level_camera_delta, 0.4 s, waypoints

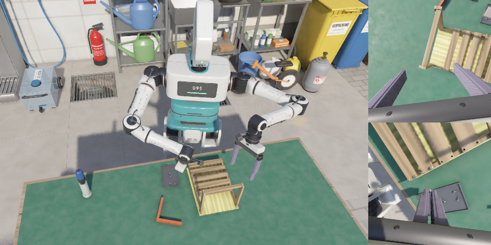R 41 1321 947, -6 95 31, -44 25 -86, 6. L 325 1115 803, -13 95 -28, -58 16 80, 116. Base. Camera 1395, 3 71 71, 100 -4 0

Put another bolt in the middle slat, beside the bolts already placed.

R527482479480483453494 L500500500500500500500 B500500500
